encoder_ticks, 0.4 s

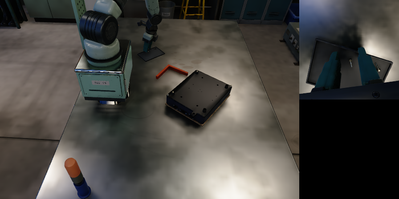R joints -65 56 -2 109 43 21 46, 156 383 29, -20 8 -98, 40 92 -1, 32. Camera 266 -872 831, -5 70 -71, 100 7 -1
1307,2690,2020,3287,2542,2286,2566,32

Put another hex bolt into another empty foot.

1308,2699,2024,3285,2537,2275,2554,23
